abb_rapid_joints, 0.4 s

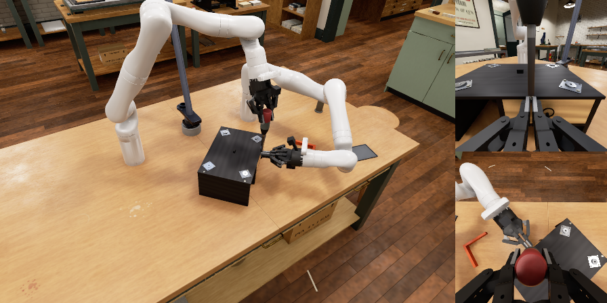R joints 41 31 -33 73 42 74 102, 445 102 319, 43 0 -90, 1 -100 1, 35. L joints -18 87 -55 57 -8 101 120, 465 116 133, -75 -65 -14, -65 76 0, 3. Camera 1112 -519 932, -62 42 -66, 54 84 2
T_ROB_R: MoveAbsJ [40.5,31.1,-33.4,73.2,42.0,74.4,101.8], vmax, fine, tool0;
T_ROB_R: g_MoveTo 35.3;
T_ROB_L: MoveAbsJ [-18.1,87.0,-55.0,56.8,-8.2,101.3,119.6], vmax, fine, tool0;
T_ROB_L: g_MoveTo 2.6;

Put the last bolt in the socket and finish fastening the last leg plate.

T_ROB_R: MoveAbsJ [40.1,31.3,-33.4,73.7,42.0,73.2,101.6], vmax, fine, tool0;
T_ROB_R: g_MoveTo 25.9;
T_ROB_L: MoveAbsJ [-17.8,90.3,-55.6,54.6,-10.2,104.0,119.5], vmax, fine, tool0;
T_ROB_L: g_MoveTo 1.4;
